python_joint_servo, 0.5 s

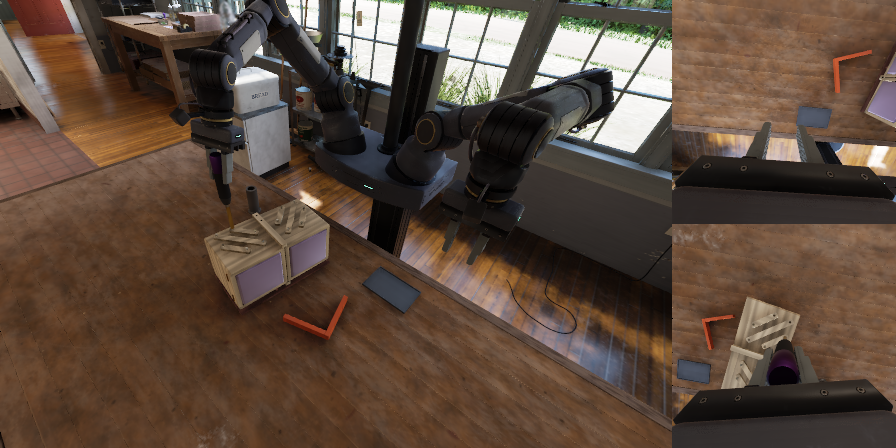R joints -11 44 12 68 -31 67 15, 602 -85 337, 19 5 -98, 25 -97 0, 29. L joints 68 40 79 81 121 -92 -173, 452 440 343, 0 0 -100, 0 -100 0, 36. Torso joints 587. Base. Camera 899 502 725, -59 -47 -65, -65 76 5
right.servo_j([-0.190, 0.766, 0.217, 1.186, -0.543, 1.167, 0.261])
right.gripper.move(0.029)
left.servo_j([1.187, 0.691, 1.375, 1.416, 2.118, -1.610, -3.012])
left.gripper.move(0.036)
torso.move(0.587)
base.move(0.000, 0.000, 0.000)

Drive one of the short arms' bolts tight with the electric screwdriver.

right.servo_j([-0.184, 0.773, 0.217, 1.189, -0.540, 1.159, 0.259])
right.gripper.move(0.019)
